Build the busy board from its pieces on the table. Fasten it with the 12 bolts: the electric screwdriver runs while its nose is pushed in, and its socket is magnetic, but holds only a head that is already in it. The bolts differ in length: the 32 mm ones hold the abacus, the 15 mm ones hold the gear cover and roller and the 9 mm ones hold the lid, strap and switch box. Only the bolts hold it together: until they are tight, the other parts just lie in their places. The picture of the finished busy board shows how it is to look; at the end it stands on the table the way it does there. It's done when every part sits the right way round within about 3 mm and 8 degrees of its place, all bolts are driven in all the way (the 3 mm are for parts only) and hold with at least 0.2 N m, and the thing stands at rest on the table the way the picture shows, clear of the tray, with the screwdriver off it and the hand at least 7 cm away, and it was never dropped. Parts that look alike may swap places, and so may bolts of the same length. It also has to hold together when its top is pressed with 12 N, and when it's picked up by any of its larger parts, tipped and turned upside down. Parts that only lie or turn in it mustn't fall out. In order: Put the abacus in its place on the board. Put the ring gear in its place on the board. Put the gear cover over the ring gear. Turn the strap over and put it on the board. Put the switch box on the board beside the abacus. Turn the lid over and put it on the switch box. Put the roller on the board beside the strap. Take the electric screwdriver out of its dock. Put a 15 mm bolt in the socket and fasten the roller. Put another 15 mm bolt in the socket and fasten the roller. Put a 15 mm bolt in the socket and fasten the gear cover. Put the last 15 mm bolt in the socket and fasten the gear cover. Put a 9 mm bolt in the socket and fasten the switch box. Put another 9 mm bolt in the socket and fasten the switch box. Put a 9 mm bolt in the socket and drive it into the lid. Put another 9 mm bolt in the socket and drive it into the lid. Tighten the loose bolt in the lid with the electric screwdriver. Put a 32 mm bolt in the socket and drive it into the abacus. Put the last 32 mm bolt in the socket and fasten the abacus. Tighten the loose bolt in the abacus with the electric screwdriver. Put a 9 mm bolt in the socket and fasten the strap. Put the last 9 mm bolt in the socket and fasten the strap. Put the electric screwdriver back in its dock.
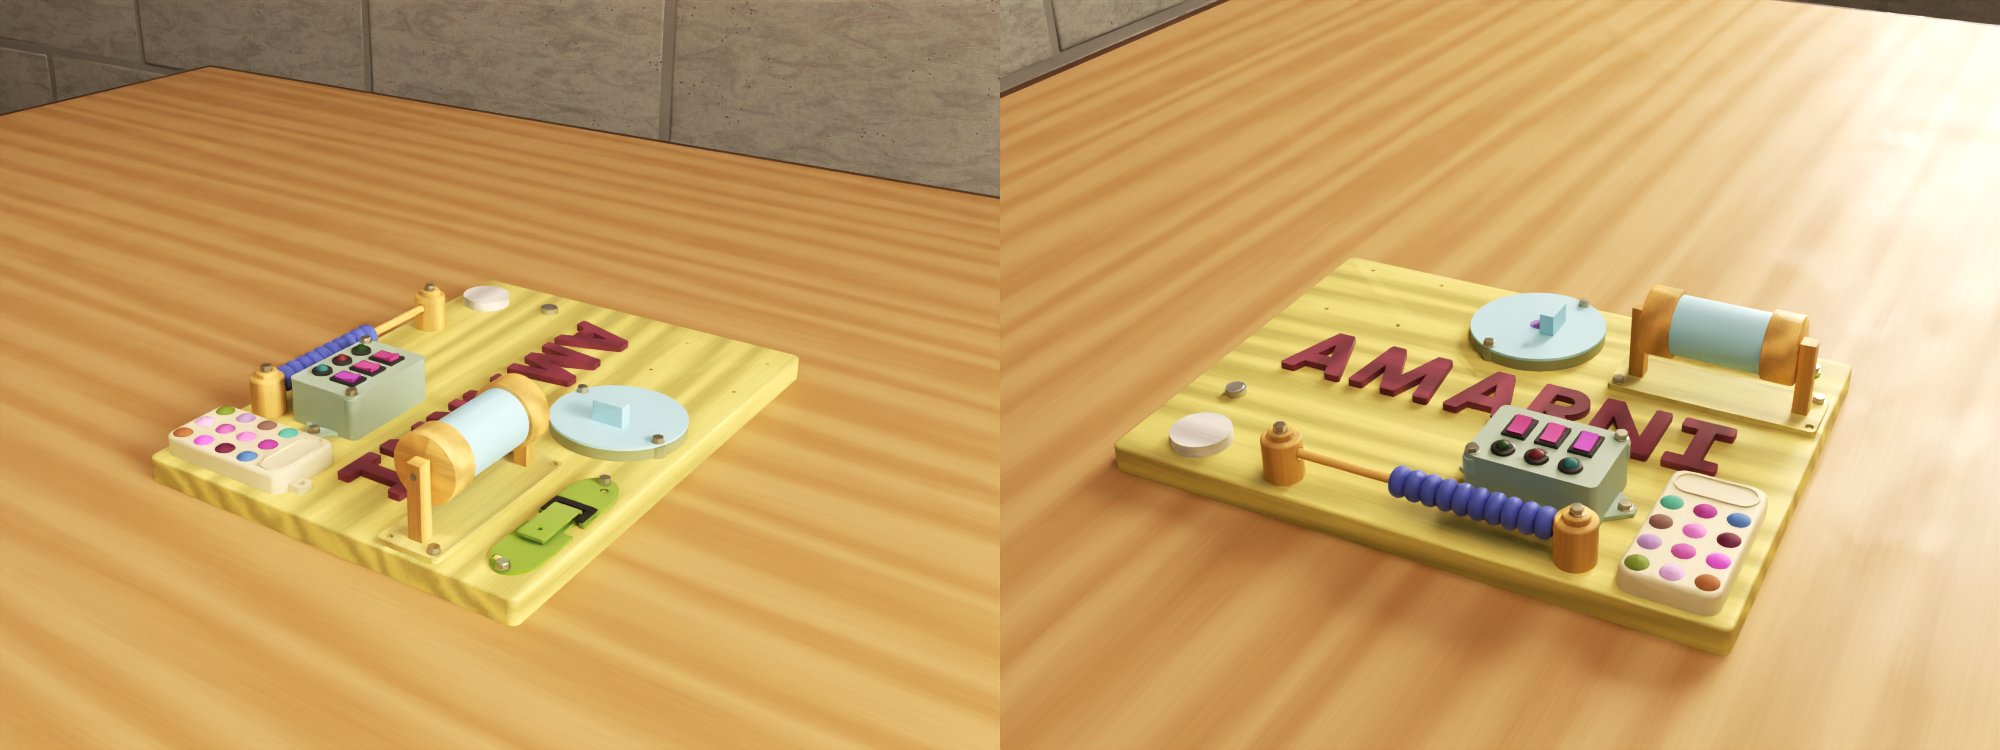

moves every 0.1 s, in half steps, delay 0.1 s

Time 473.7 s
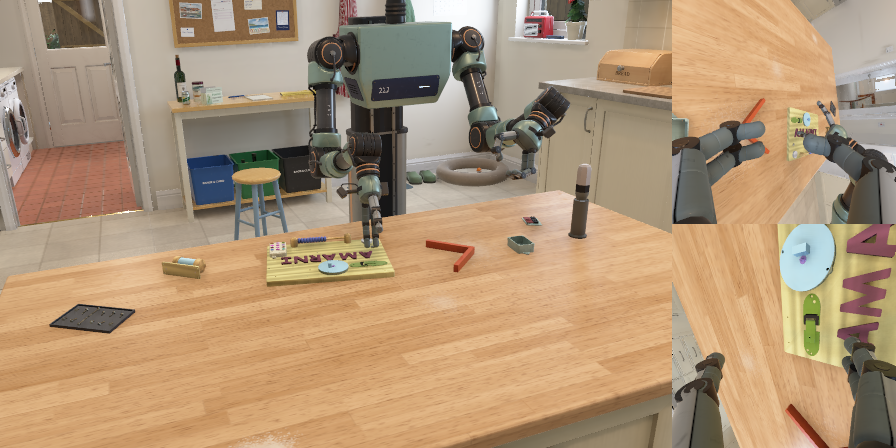C520 R519635591506582443491557582126t500425646i512573647m488574647e489614693 L601602610438558447434425495037t500528630i512474631m488474631e615602709

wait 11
R499494502t500502500m500499500
R503482503502500501500t500505502i500497501m500496501
R507470504508500502500t500511504i500491503m500491503
R514478508518500503500t500523506i500482505m500482505
